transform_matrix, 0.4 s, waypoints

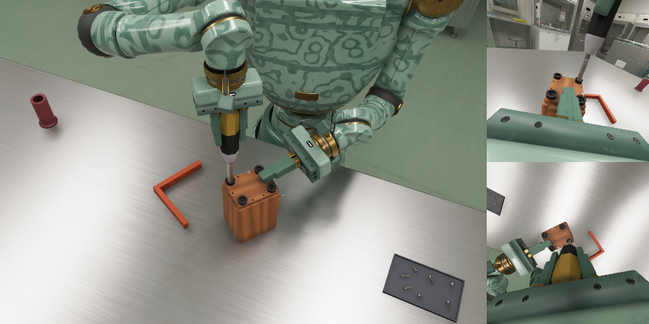R 493 -138 290, 12 5 -99, 39 -92 1, 33. L 473 -69 157, 57 -79 -21, -81 -58 0, 0. Base. Camera 1066 -32 933, -62 -9 -78, -14 99 0
right matrix: 0.914 0.387 0.125 0.493 0.384 -0.922 0.047 -0.138 0.133 0.005 -0.991 0.290; gripper: 0.033
left matrix: 0.121 -0.813 0.569 0.473 -0.172 -0.582 -0.795 -0.069 0.978 -0.002 -0.211 0.157; gripper: 0.000
base: 0.000 0.000 0.000

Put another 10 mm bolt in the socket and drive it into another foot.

right matrix: 0.914 0.387 0.121 0.496 0.384 -0.922 0.045 -0.138 0.130 0.005 -0.992 0.313; gripper: 0.000
left matrix: 0.150 -0.816 0.558 0.473 -0.213 -0.578 -0.788 -0.069 0.965 0.000 -0.261 0.148
